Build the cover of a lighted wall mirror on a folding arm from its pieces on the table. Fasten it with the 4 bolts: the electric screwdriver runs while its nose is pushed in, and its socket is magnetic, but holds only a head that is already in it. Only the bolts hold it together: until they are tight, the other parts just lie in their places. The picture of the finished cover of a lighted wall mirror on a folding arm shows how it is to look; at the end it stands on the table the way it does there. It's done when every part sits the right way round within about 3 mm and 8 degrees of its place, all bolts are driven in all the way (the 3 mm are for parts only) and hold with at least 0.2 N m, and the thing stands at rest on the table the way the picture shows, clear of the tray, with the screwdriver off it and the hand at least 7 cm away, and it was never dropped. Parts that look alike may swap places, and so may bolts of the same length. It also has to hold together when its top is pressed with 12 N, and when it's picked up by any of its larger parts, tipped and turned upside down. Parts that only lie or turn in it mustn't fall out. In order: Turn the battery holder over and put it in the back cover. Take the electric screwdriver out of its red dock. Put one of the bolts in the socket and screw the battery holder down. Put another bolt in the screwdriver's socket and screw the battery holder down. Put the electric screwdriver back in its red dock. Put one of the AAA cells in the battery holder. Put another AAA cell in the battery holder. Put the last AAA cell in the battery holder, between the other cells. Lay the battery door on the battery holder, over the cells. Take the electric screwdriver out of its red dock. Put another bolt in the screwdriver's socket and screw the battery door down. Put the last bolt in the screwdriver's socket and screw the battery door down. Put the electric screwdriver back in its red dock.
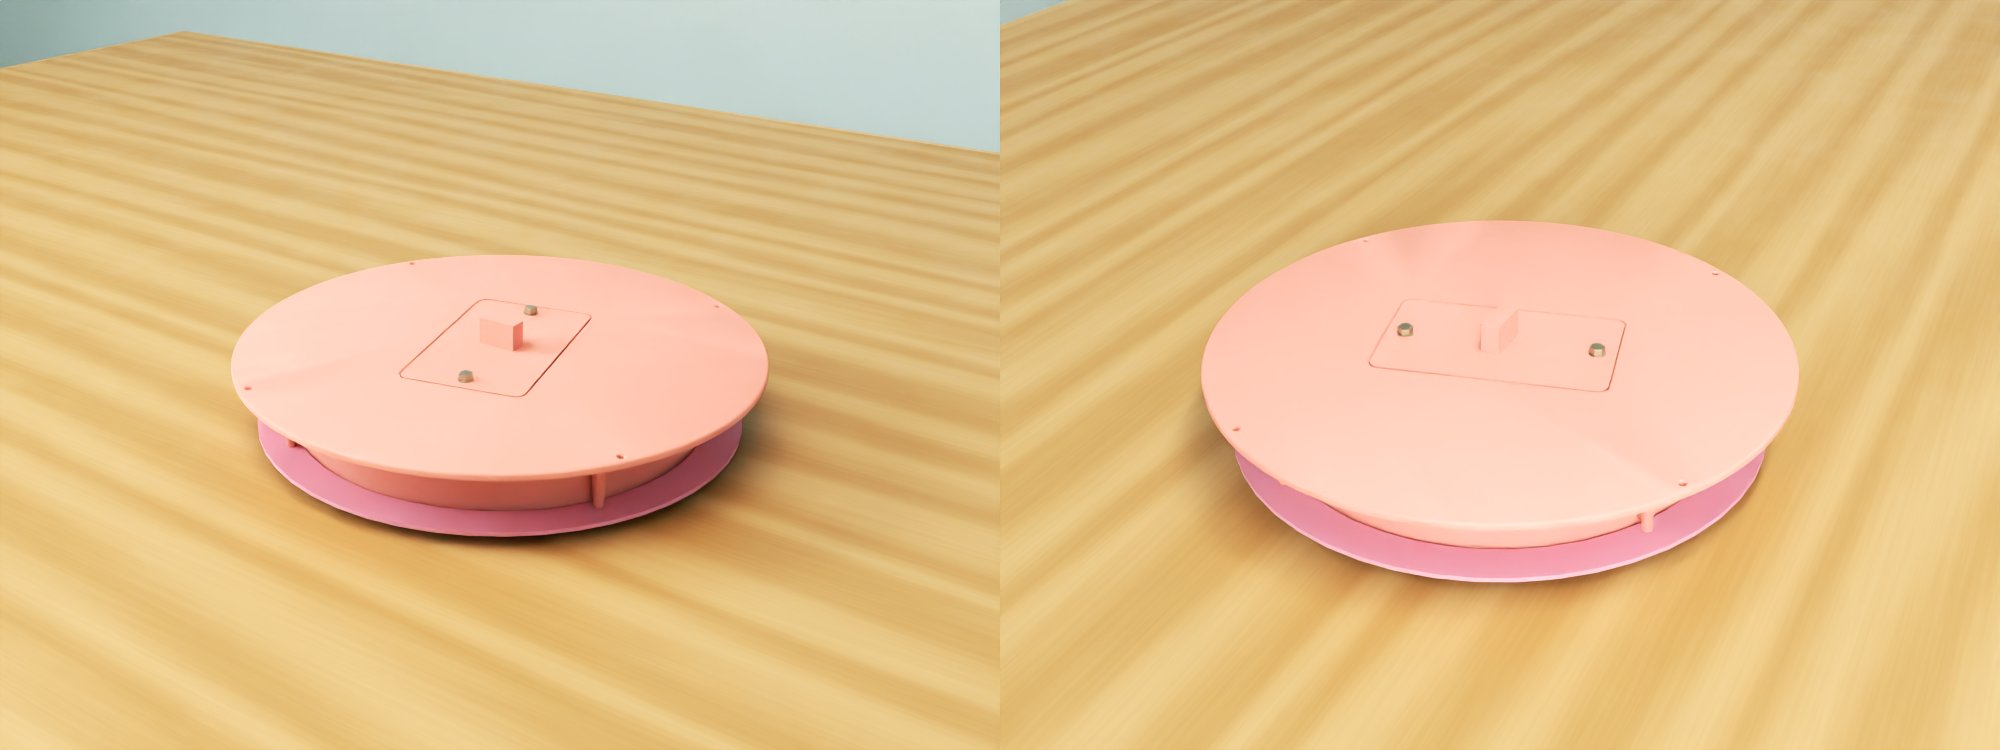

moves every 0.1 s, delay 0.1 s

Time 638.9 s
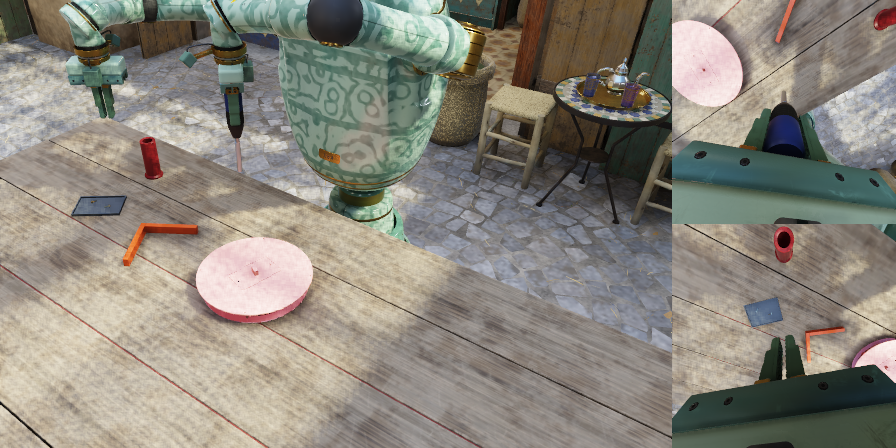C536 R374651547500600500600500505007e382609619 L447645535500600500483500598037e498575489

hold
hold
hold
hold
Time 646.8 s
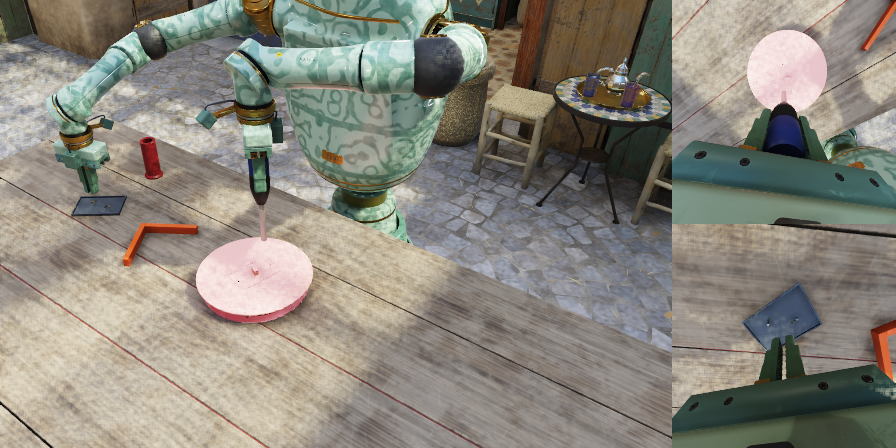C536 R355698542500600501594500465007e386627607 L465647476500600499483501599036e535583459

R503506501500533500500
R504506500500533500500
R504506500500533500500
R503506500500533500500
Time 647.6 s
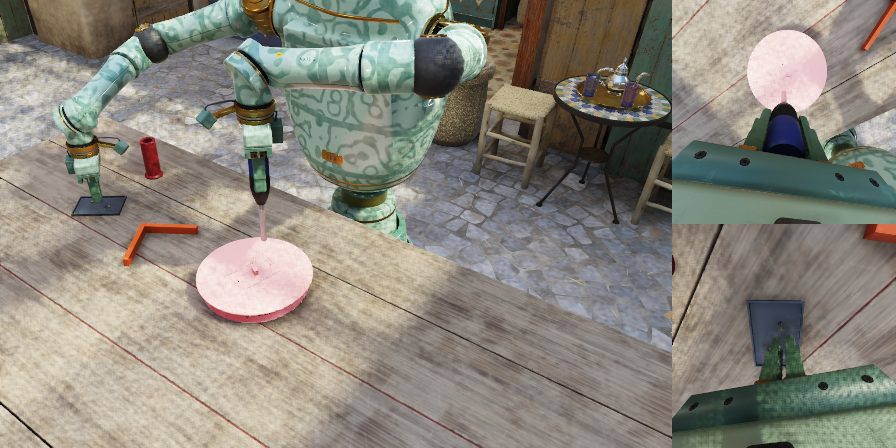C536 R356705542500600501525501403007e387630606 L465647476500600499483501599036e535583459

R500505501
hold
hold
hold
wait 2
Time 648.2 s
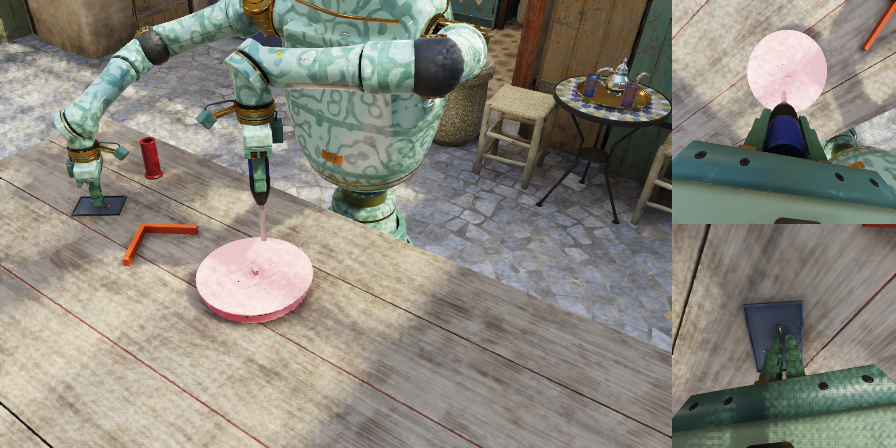C536 R356707543500600501522501403007e387630606 L465647476500600499483501599036e535583459

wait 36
R502501501500501500500
R502502501499502500500
R502503502
R503503502500501500500
R502504501
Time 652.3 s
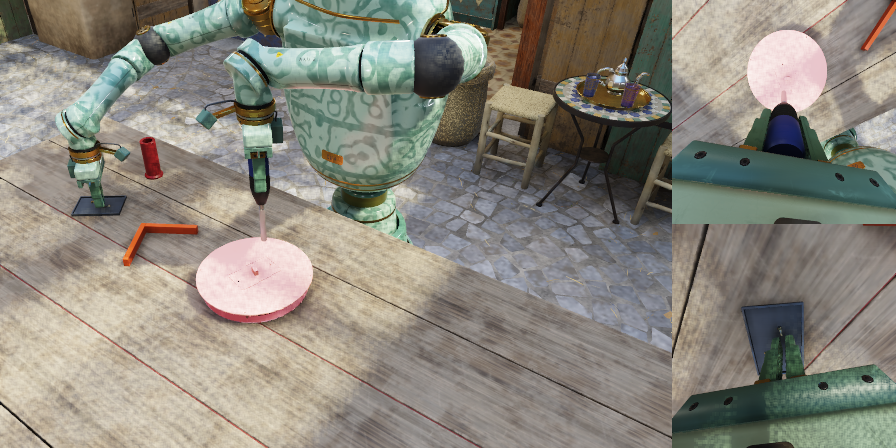C536 R356708543500600500520500402007e387631606 L465647476500600499483501599036e535583459

R501504500
R501504500
R501504501
R500504501
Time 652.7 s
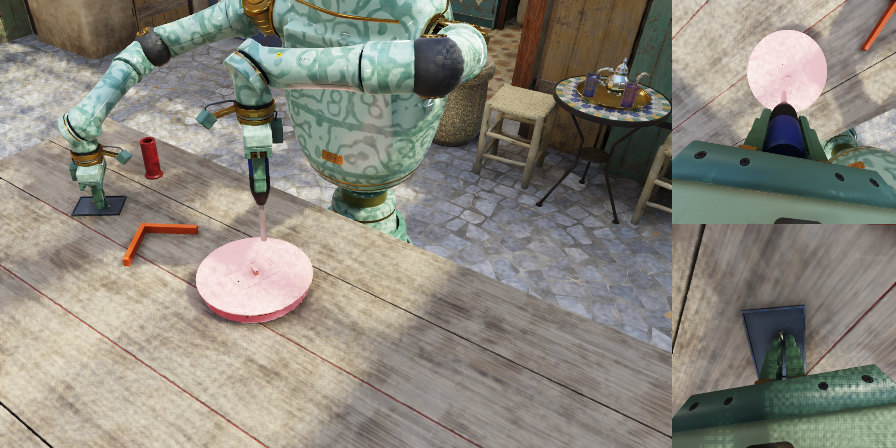C536 R357710543500600500520500402007e387631606 L465647476500600499483501599036e535583459

R500503500
R500499500
hold
hold
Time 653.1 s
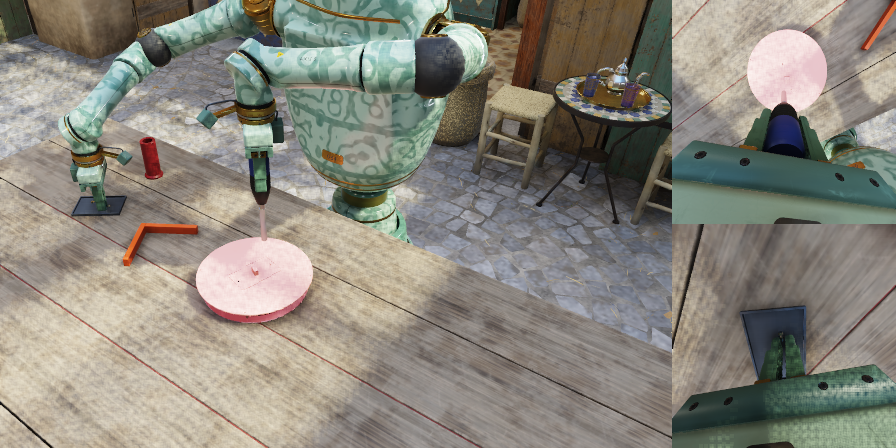C536 R357710543500600500520500402007e387632606 L465647476500600499483501599036e535583459

hold
hold
hold
hold
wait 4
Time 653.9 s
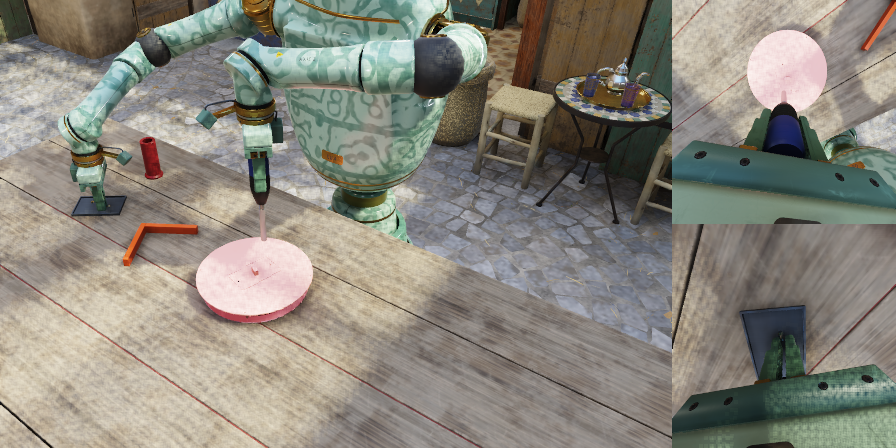C536 R357710543500600500520500402007e387632606 L465647476500600499483501599036e535583459

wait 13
R500499501
R500499502
hold
R501500502
R501500501500500500493
hold
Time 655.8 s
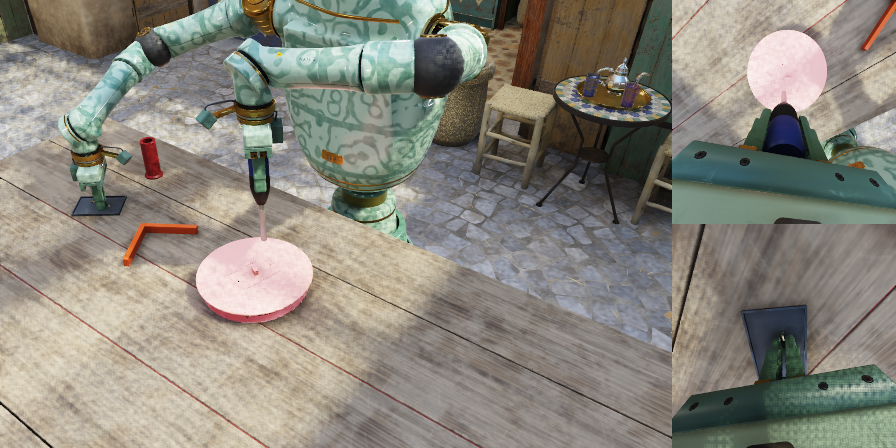C536 R357710544500600500520500402007e387631606 L465647476500600499483501599036e535583459

hold
hold
hold
hold
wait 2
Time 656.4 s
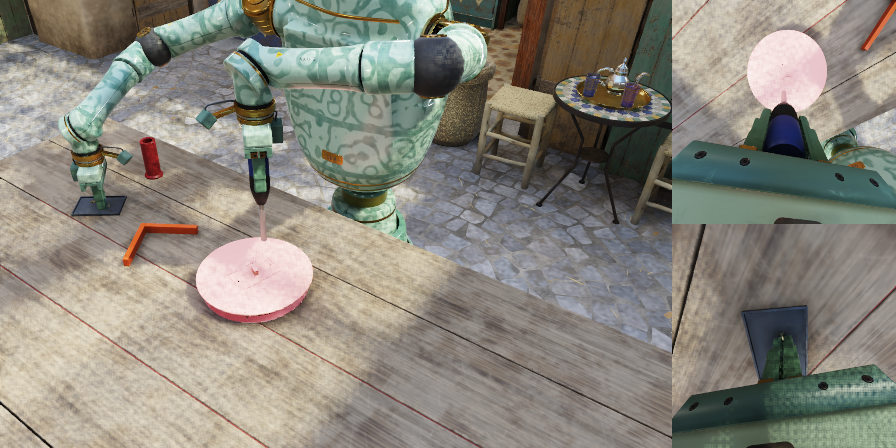C536 R357710544500600500520500402002e387631606 L465647476500600499483501599036e535583459

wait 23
R500498501
R500494501
R500487500
R503476499
R508466498
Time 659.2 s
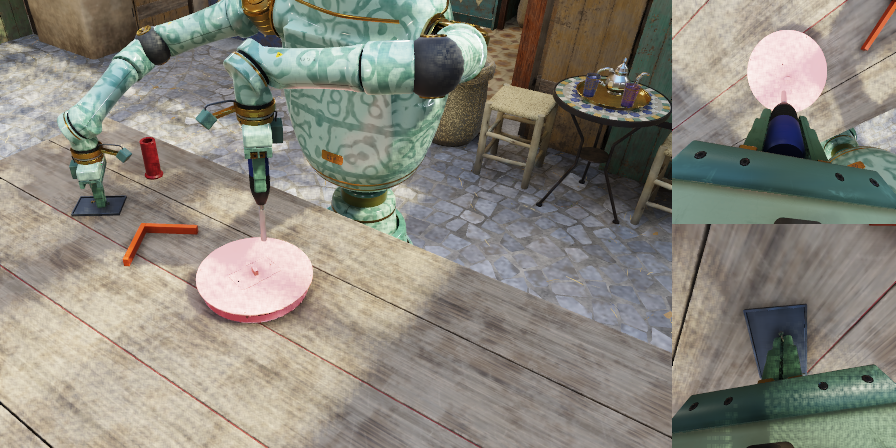C536 R357708544500600500520500402002e387630607 L465647476500600499483501599036e535583459

R516463495
R525466491500499500500
R532478490498492500500
R535492490495483501500
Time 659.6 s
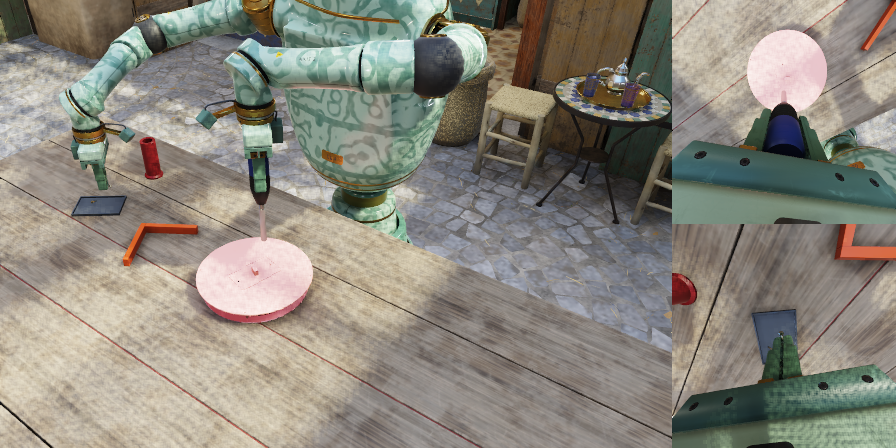C536 R363693541499600500521500402002e385624611 L465647476500600499483501599036e535583459

R530499490493475502500
R524501491491470502500
R521501492490468503500
R520500492490467505500
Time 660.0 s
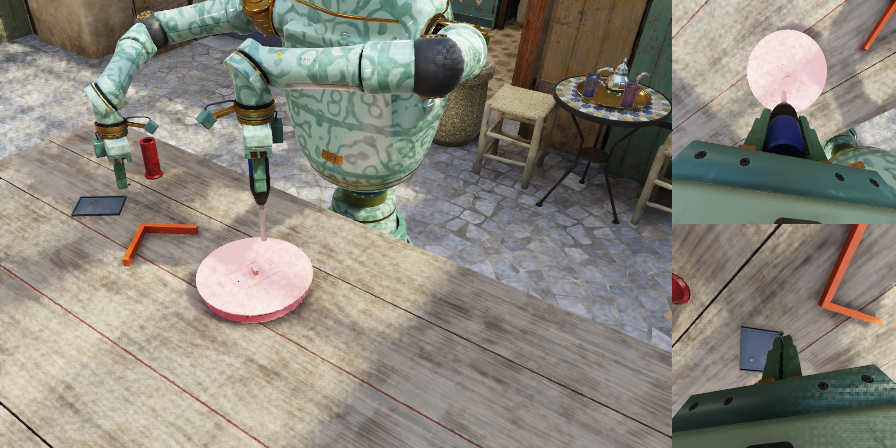C536 R376691537498599490552492415002e386624615 L465647476500600499483501599036e535583459

R520500492491468506500
R520500493491469507500
R520500493490469509500
R520499493490469510500
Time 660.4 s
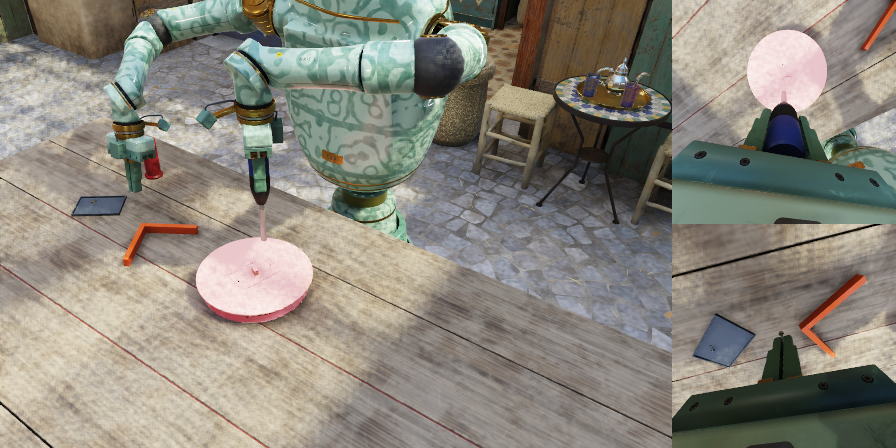C536 R385691533498597475586489451002e387624620 L465647476500600499483501599036e535583459

R521499492491469510500
R520499492491469512500
R520500493491470513500
R519500494491471514500
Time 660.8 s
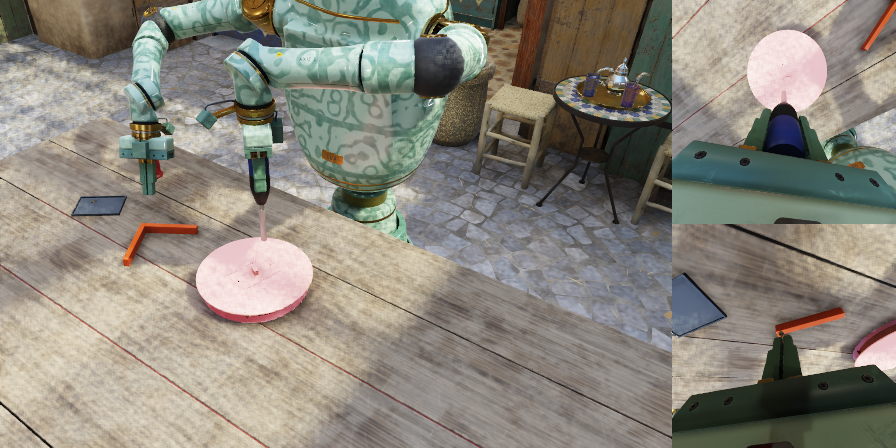C536 R395691530498591459600503502002e389624624 L465647476500600499483501599036e535583459

R519499493490472515500
R521499493490472516500
R521499493491472517500
R520498493491473519500
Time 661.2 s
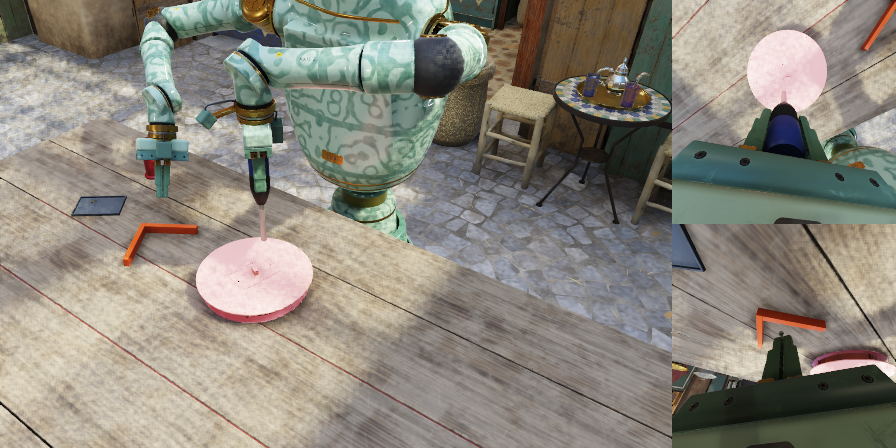C536 R404691527498584446587528541002e390625626 L465647476500600499483501599036e535583459

R519498493490474520500
R519498493490475520500
R520498493491476521500
R521498492491476522500
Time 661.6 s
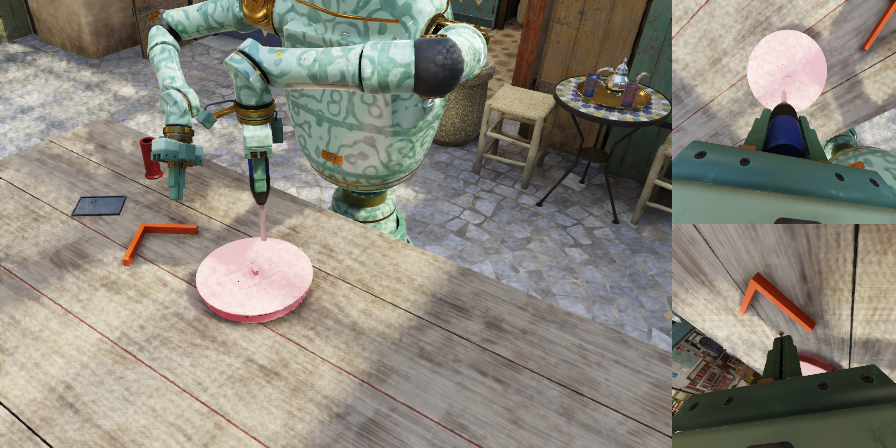C536 R413691524498575434553557563002e391628627 L465647476500600499483501599036e535583459

R520498492491477523500
R520498493491478524500
R519497493490480524500e502510496
R519498492490480525500
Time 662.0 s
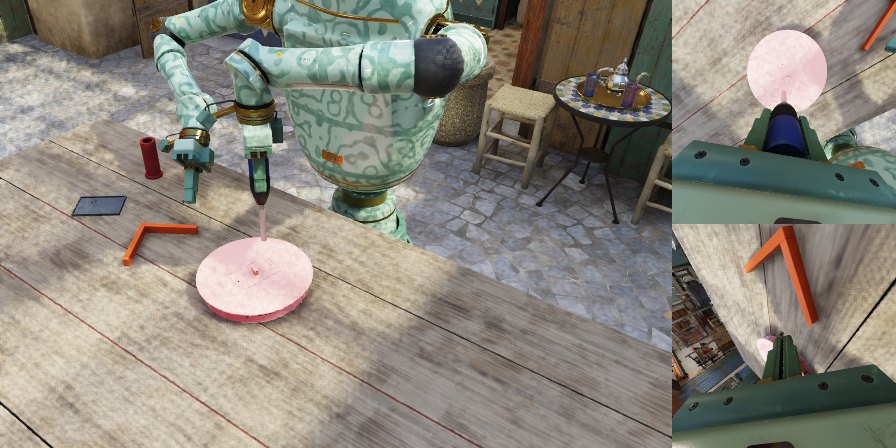C536 R420691522498566425512575565002e392631626 L465647476500600499483501599036e535583459

R519498492491481526500
R519499493491482527500
R520499494491483528500
R520499495491484528500 L500499501
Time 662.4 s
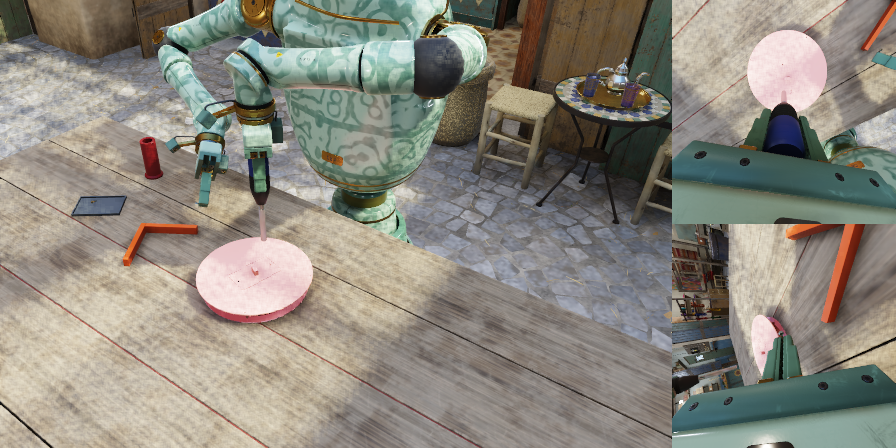C536 R428690518498553416464578550002e393637624 L465647476500600499483501599036e535584458

R521498494490485529500 L497500504
R521498493490485529500 L493501508
R520498494491487529500 L486503516
R519498494491488530500 L480506523
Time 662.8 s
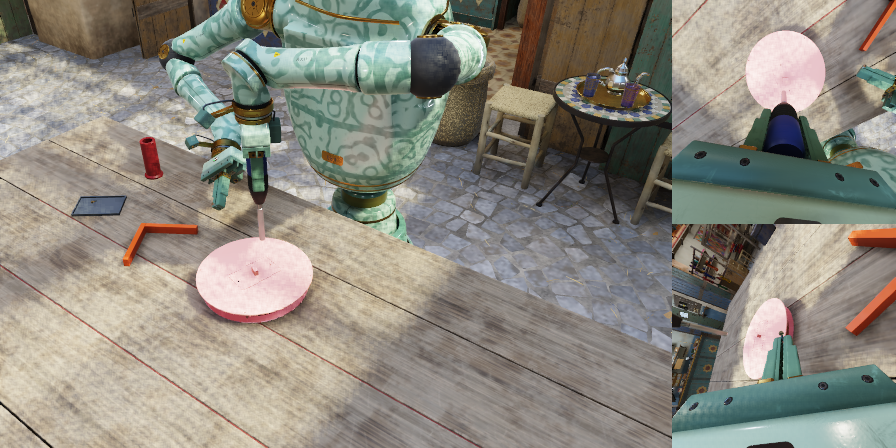C536 R437690516499540408424559527002e397644621 L464647477500600499483501599036e533584459

R519500491490489531500 L475508529
R518503486491490530500 L472508531
R514509478492492525500 L472508530
R507515471494495519500 L474507527
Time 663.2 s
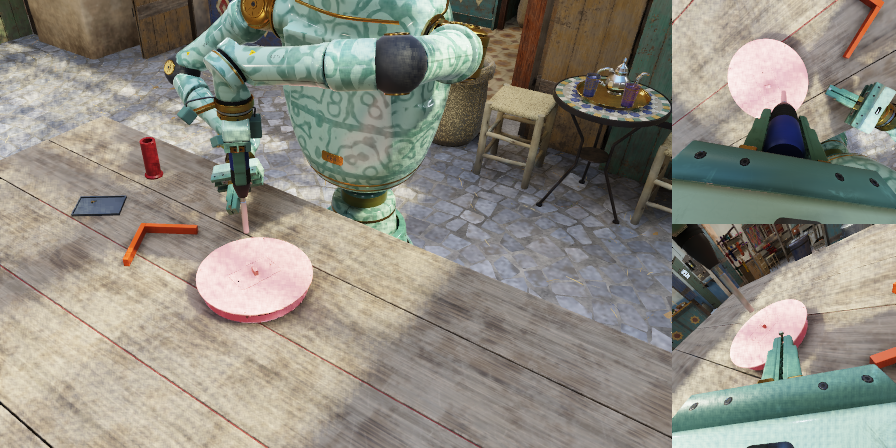C536 R445691510499524403401516505002e401654614 L451652490500600499483501599036e517586467

R503514475497497512500 L481505520
R501509483498498507500 L489503512
R500504492 L496500506
R500501498
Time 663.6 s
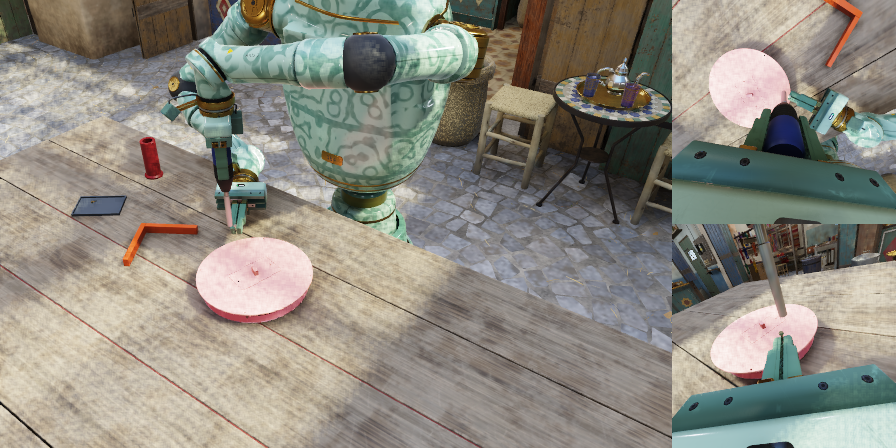C536 R446696500500519402400499500002e404658607 L444654497500600499483501599036e510587471

hold
hold
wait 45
L502500502
L504502504
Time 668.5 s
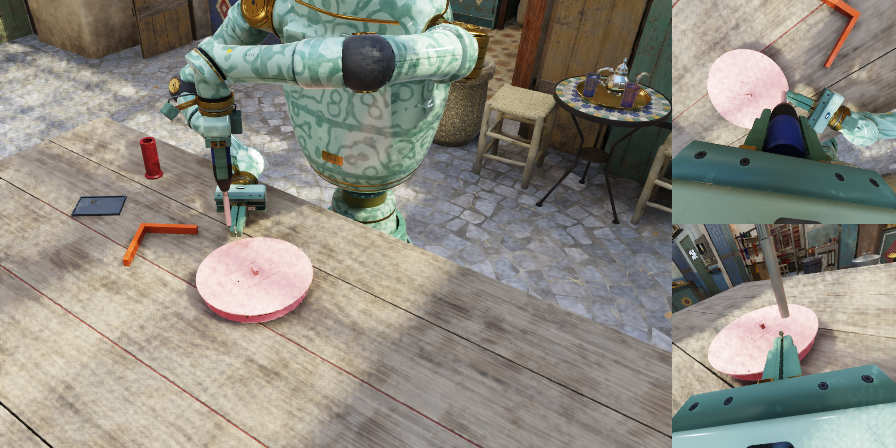C536 R446696500500519402400500500002e404658607 L444654498500600499484501599036e511587471

L506503505
L506504506
L505504505
L503504503
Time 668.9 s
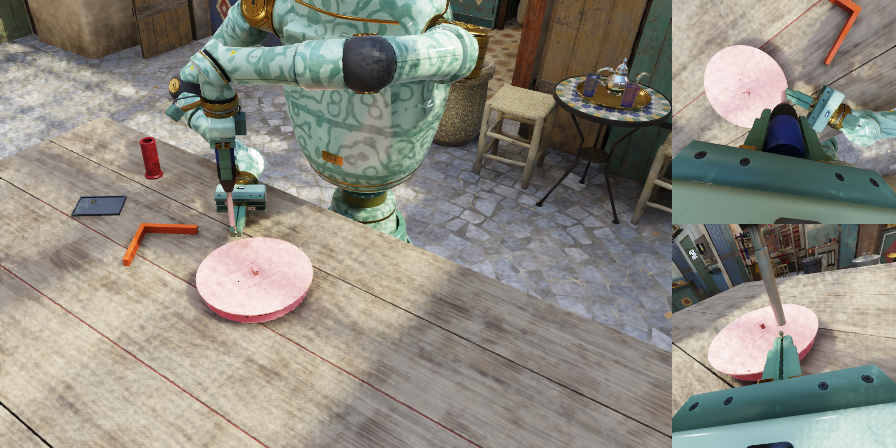C536 R446696500500519402400500500002e404658607 L446656500499600499484501599036e511588471

R501499500 L502502501
hold
hold
hold
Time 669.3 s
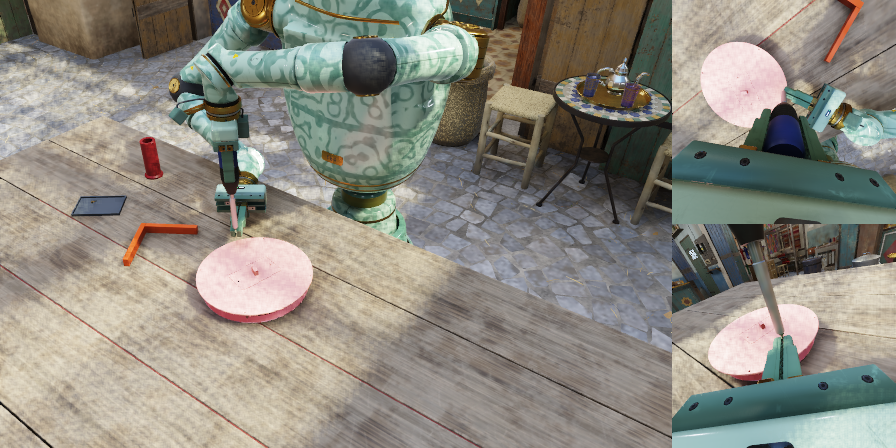C536 R446696500500519402400500500002e404658607 L447658500500600499484501599036e511588470

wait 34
L500499501
L500500500
hold
hold
hold
hold
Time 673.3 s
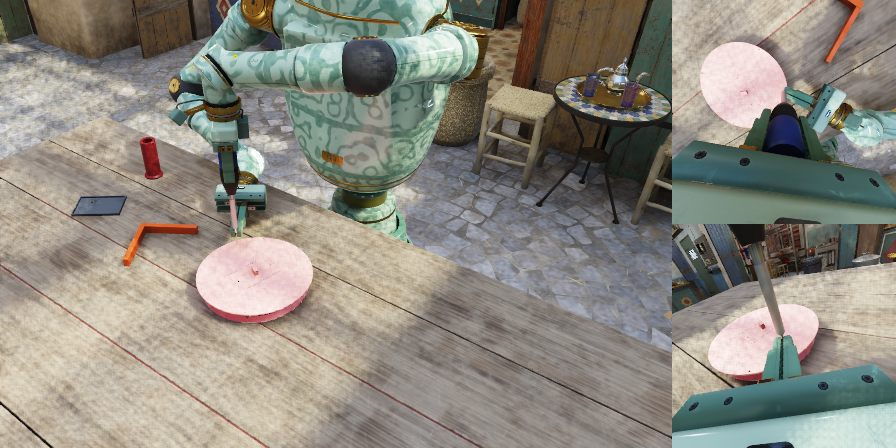C536 R446696500500519402400500500002e404658607 L447658500500600499484501599036e511588470

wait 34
L501499501500496500500
L501500501500488500500
L501500501500482500500
L501500501500480500500
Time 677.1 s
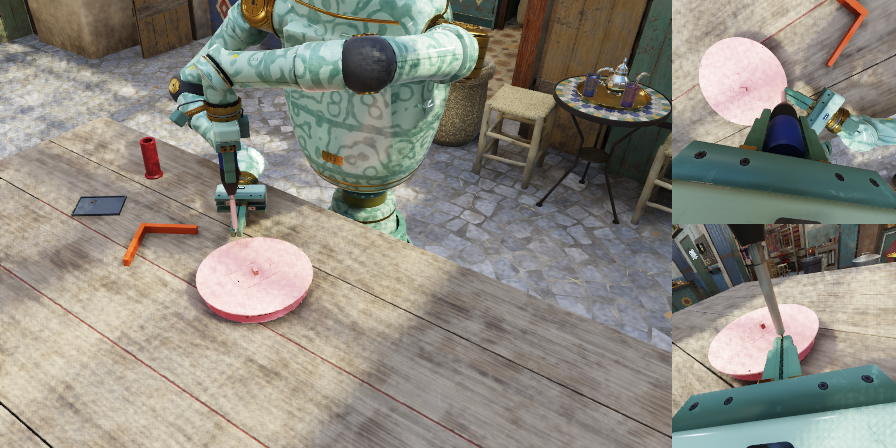C536 R446696500500519402400500500002e404658607 L447658500500600499472501596037e511588471

L501500501500480500500
L500499501500480500500
L500499501500480500500
L500499501500480500500
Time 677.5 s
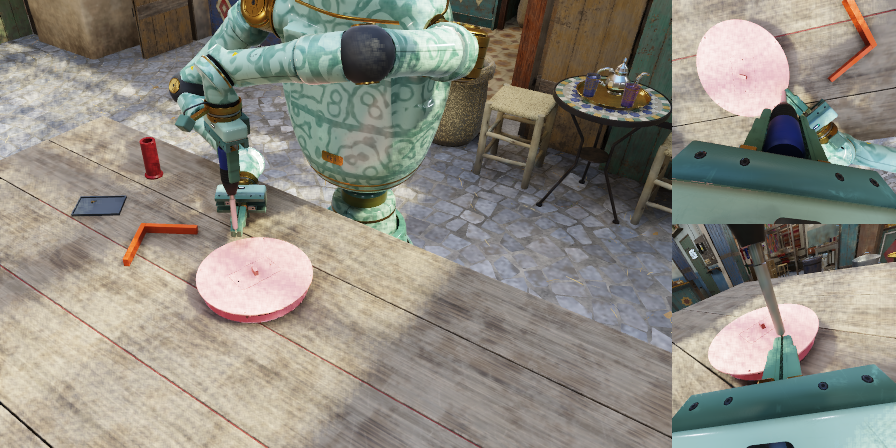C536 R446696500500519402400500500001e404658607 L447658500500600499444501583037e511584472

L501500501501484500500
L501499501501492500500
hold
R500499500
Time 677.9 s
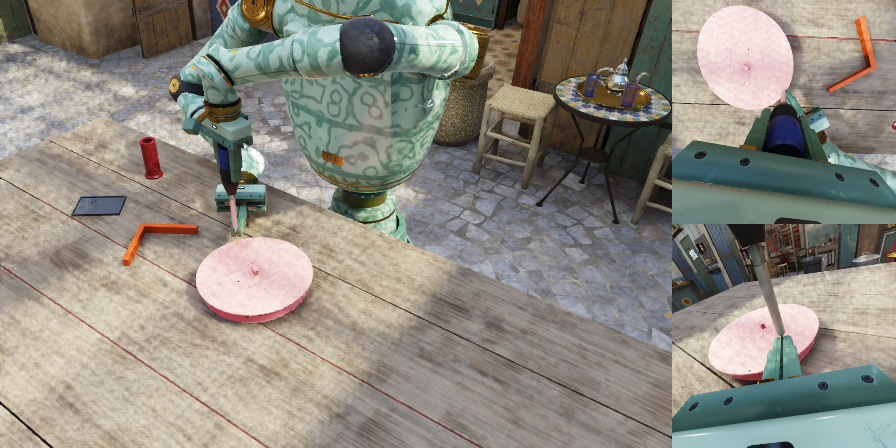C536 R446696500500519402400500500001e404658607 L447658500500600499430501571036e510582473

hold
hold
hold
hold
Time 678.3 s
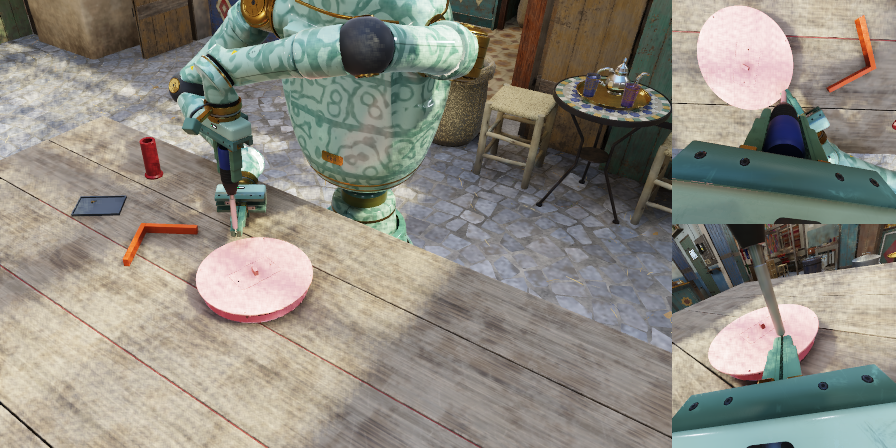C536 R446696500500519402400500500001e404658607 L447658500500600499430501571036e510582473

hold
hold
hold
hold
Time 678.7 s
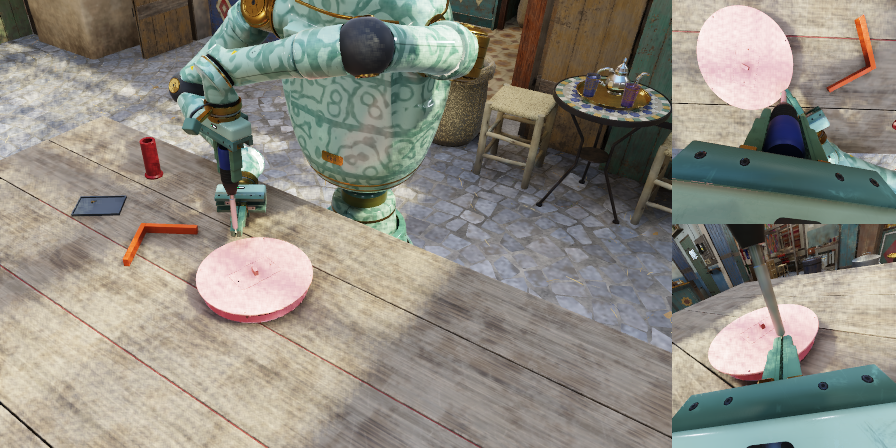C536 R446696500500519402400500500002e404658607 L447658500500600499430500571036e510582473

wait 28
L501499500500499500500
L501499500500492500500
L501499500500484500500
L500499501500480500500
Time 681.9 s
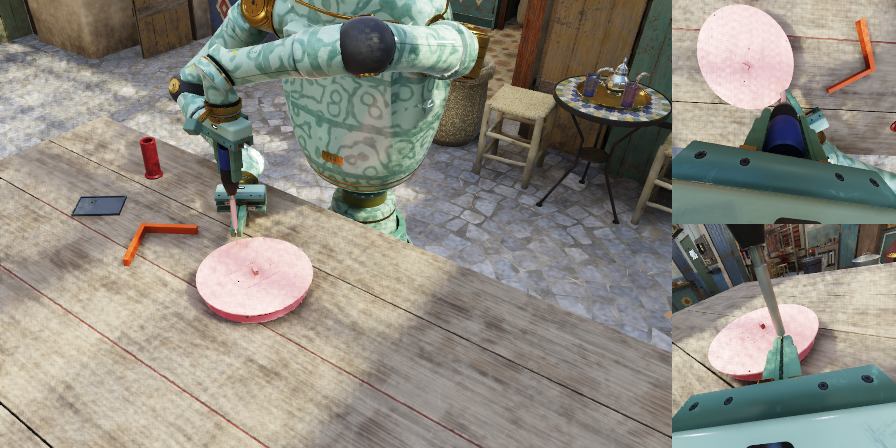C536 R446696500500519402400500500002e404658607 L447658500499600499427500568036e510581473

L500499501500479499500
L500498500501480499500
L501498500500480500500
L501498500500480500500
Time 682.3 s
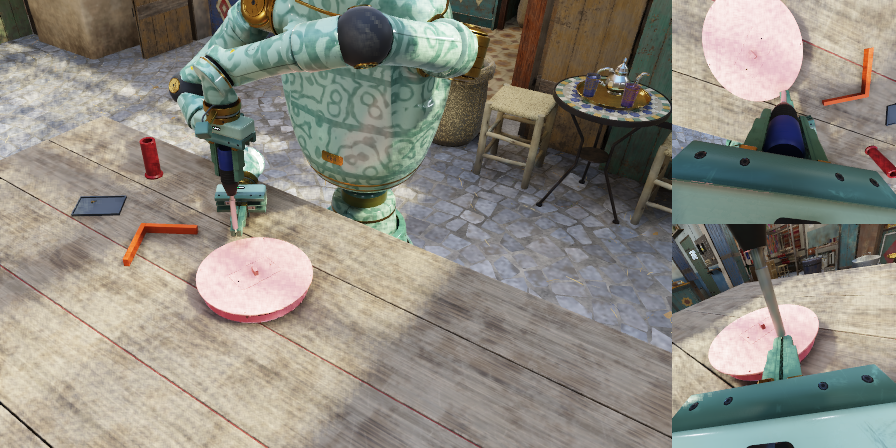C536 R446696500500519402400500500002e404658607 L447658500500600499410500543036e510578475

L501498501500482500500
L500498501500488500500
hold
hold
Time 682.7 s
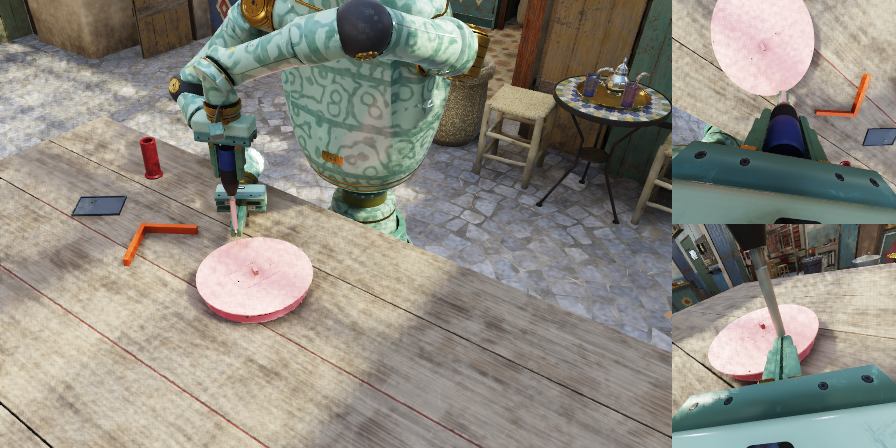C536 R446696500500519402400500500001e404658607 L447658500500600499402500519036e509576477

L501498500
hold
hold
hold
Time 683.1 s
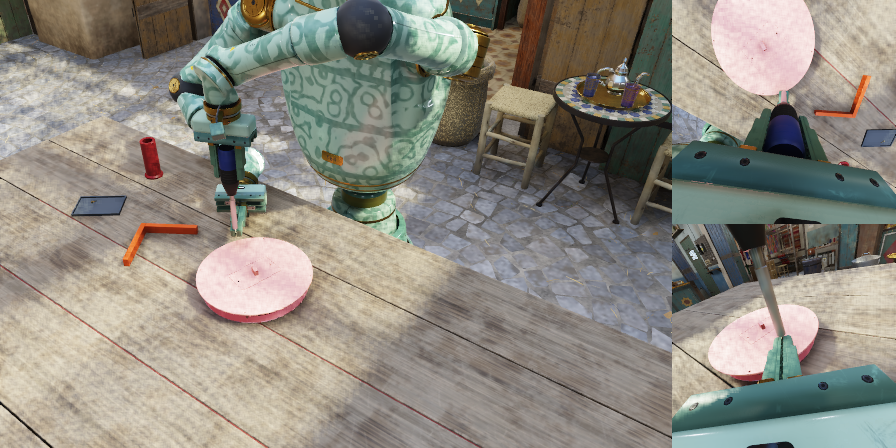C536 R446696500500519402400500500001e404658607 L447658500500600499402500518036e509576477

hold
hold
hold
hold
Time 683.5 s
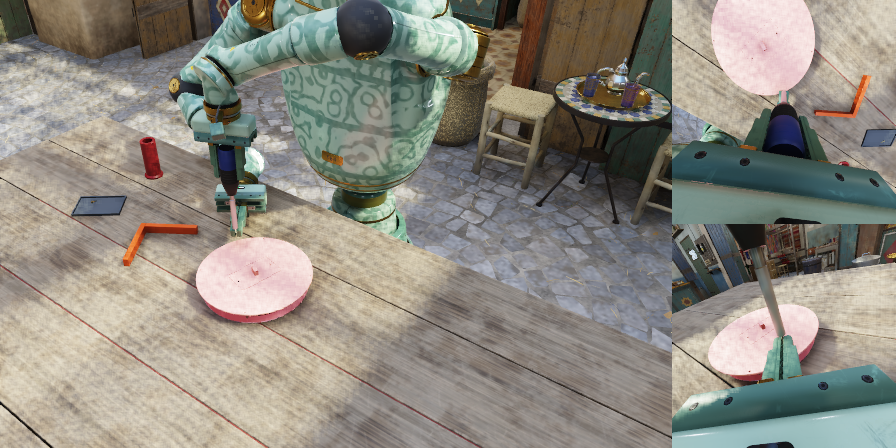C536 R446696500500519402400500500002e404658607 L447658500500600499402500519036e509576477

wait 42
R500500500500500501514
R500500500500500501506
hold
hold
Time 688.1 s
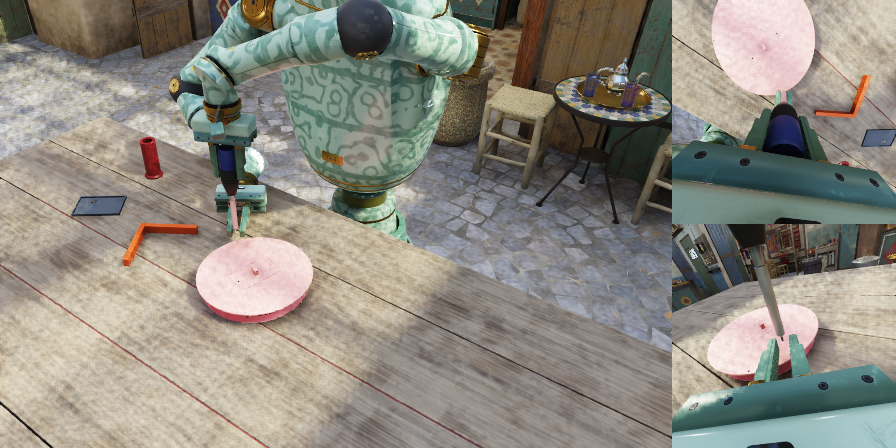C536 R446696500500519402400499500006e404658607 L447658500500600499402500518036e509576477

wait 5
L501496501
L501492501
L501489500
L501488500
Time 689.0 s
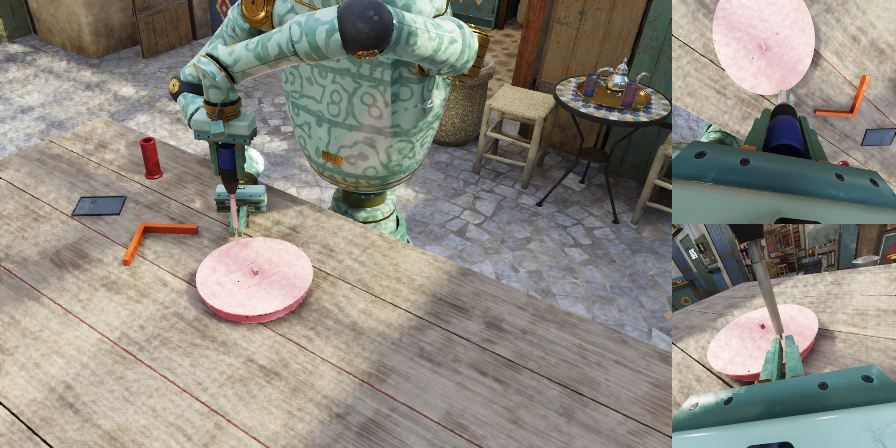C536 R446696500500519402400499500006e404658606 L447657501500600499402500519036e510575477

L501489500
L500491500
hold
hold
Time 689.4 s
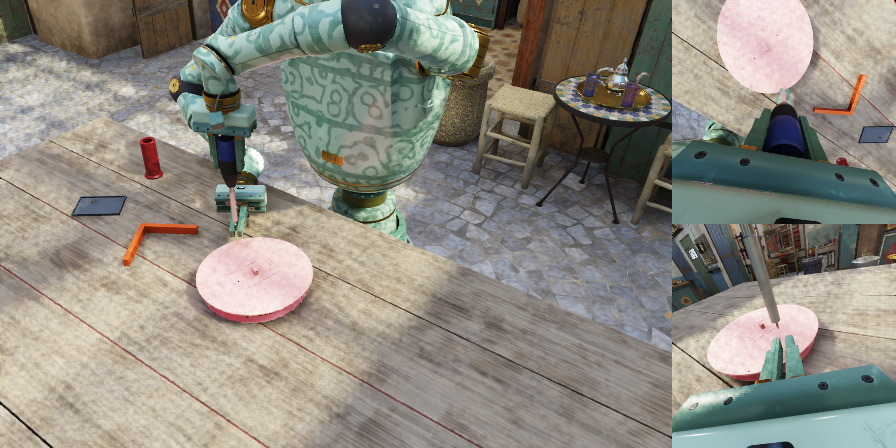C536 R446696500500519402400499500006e404658606 L447653500500600499402500519036e511573477

hold
hold
hold
hold
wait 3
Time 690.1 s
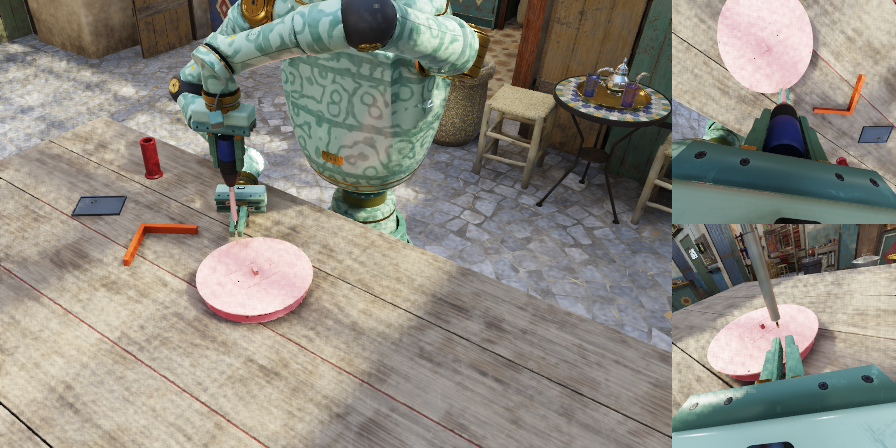C536 R446696500500519402400499500006e404658606 L447653500500600499402500518036e511573477

hold
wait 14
L501498499500501500500
L501499495500506500500
R502500499501500500500 L502500490500513500500
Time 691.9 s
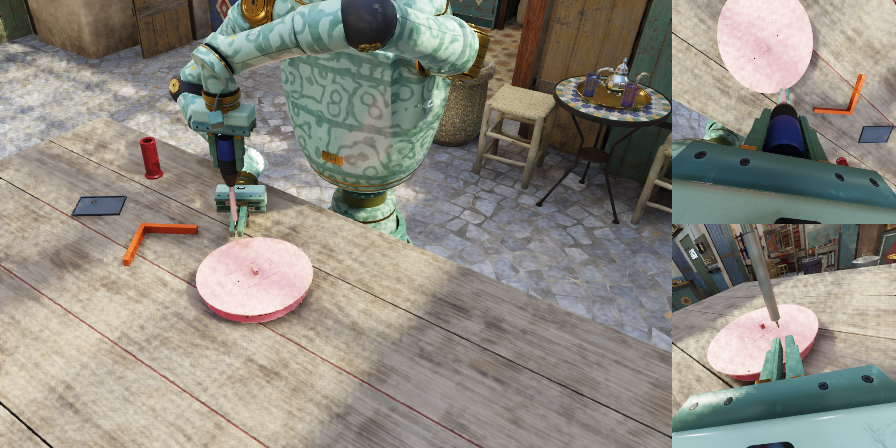C536 R446696500500519402400499500006e404658606 L447653500500600499402500520036e511573477

R506501495503500500500 L503500482500521500500
R512501490505500500500e502502485 L503499476500526500500
R518502485508500500500 L503500474500529500500
R522503482510500500500 L503500475500530500500
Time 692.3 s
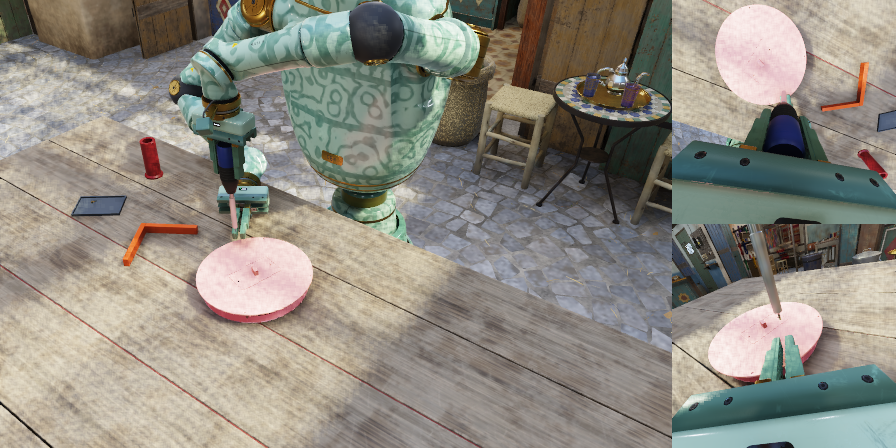C536 R448697498500523403400499500006e405659603 L448653493500600499411500546036e514577472

R523504481510500500500 L503501475500530500500
R520505484509500500500 L503501474500530500500
R511507492 L504502474500529500500
R504507498502500500500 L504503473500529500500
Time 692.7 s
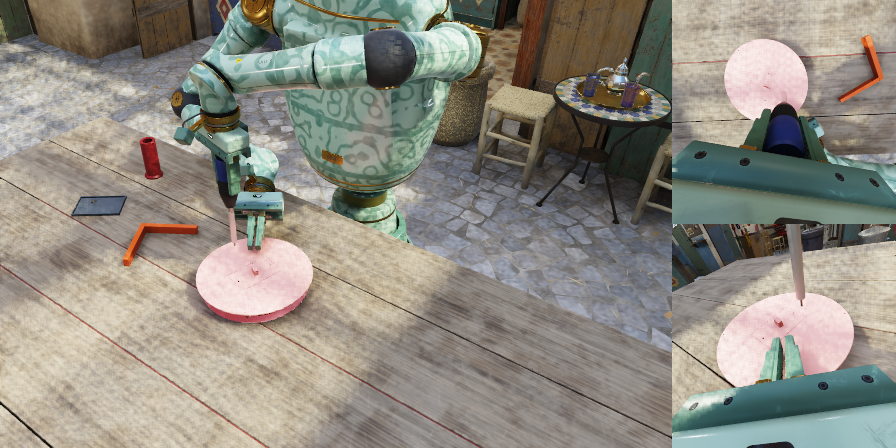C536 R457699490500536407400499500006e408662592 L449654481500600500440500580036e518585466

R501504500 L504504474500529500500
L504506478499525500500
L503508486499515500500
L501508495500506500500
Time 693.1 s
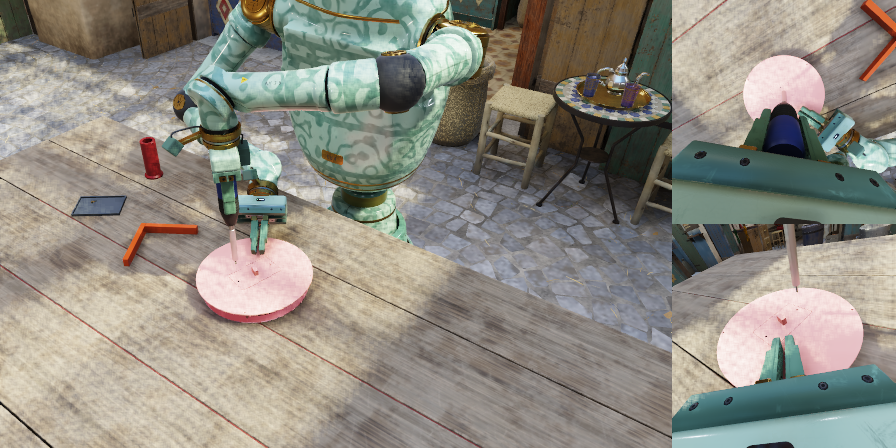C536 R458700489500537407400499500006e409663590 L451656470500600499478501598036e522592462

L500504499
hold
hold
hold
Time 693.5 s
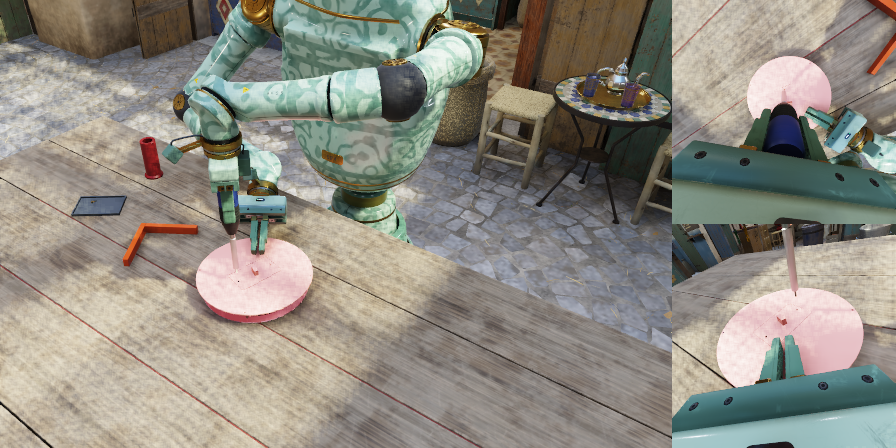C536 R458700489500537407400499500006e409663590 L451659469500600499483501599036e523595462

hold
hold
hold
L500498501500501500500
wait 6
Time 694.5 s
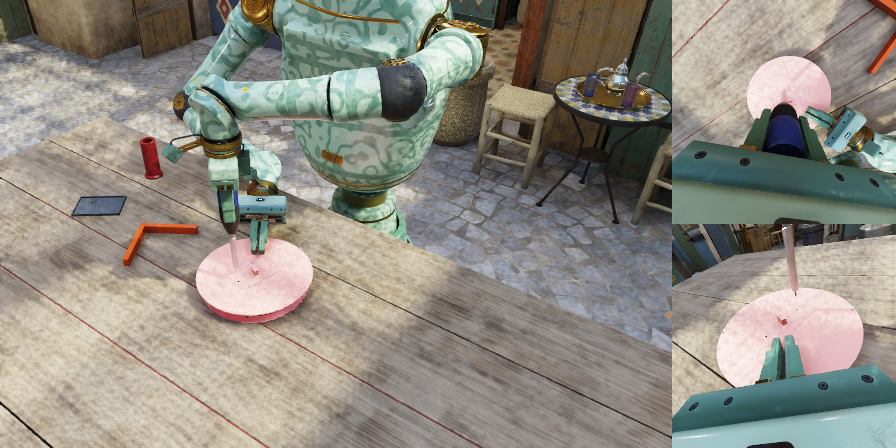C536 R458700489500537407400499500006e409663590 L451659469500600499484501599036e523595462

hold
hold
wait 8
L501500500
L502504500
